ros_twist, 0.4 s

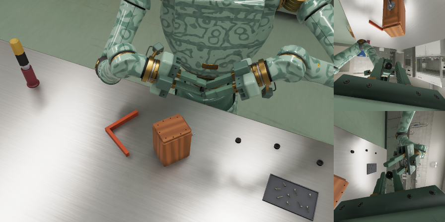R 457 -31 292, 1 95 -31, -17 31 94, 19. L 456 0 285, 13 -89 -45, 98 6 17, 34. Base. Camera 1066 -32 933, -62 -9 -78, -14 99 0

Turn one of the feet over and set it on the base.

right_twist: {linear: {x: 0.008, y: -0.049, z: -0.020}, angular: {x: -0.42, y: 0.00, z: 0.00}}
right_gripper: {position: 0.000}
left_twist: {linear: {x: -0.011, y: 0.076, z: -0.052}, angular: {x: 0.32, y: -0.12, z: 0.03}}
left_gripper: {position: 0.034}
cmd_vel: {linear: {x: 0.000, y: 0.000}, angular: {z: 0.000}}
